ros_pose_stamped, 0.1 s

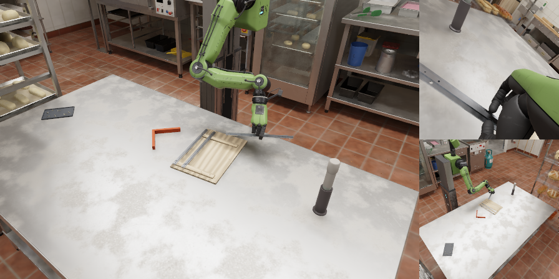R 395 -423 73, 1 -2 -100, 48 -88 2, 7, tips 18 32 106, 18 62 108, 6 45 63, -10 43 55. Base. Camera 875 -1404 845, -49 64 -59, 80 61 0
pose: {position: {x: 0.3949, y: -0.4226, z: 0.0726}, orientation: {x: 0.969, y: 0.246, z: 0.003, w: 0.012}}
gripper: {position: 0.0066}
thumb: {thumb_x: 0.0180, thumb_y: 0.0316, thumb_z: 0.1064}
index: {index_x: 0.0181, index_y: 0.0615, index_z: 0.1076}
middle: {middle_x: 0.0064, middle_y: 0.0449, middle_z: 0.0629}
ring: {ring_x: -0.0104, ring_y: 0.0430, ring_z: 0.0555}
base: {forward: 0.0000, left: 0.0000, turn_left: 0.000}

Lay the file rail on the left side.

pose: {position: {x: 0.3707, y: -0.4183, z: 0.0672}, orientation: {x: 0.957, y: 0.290, z: 0.006, w: 0.020}}
gripper: {position: 0.0000}
thumb: {thumb_x: 0.0179, thumb_y: 0.0362, thumb_z: 0.1037}
index: {index_x: 0.0191, index_y: 0.0557, index_z: 0.1048}
middle: {middle_x: 0.0064, middle_y: 0.0450, middle_z: 0.0628}
ring: {ring_x: -0.0103, ring_y: 0.0422, ring_z: 0.0559}
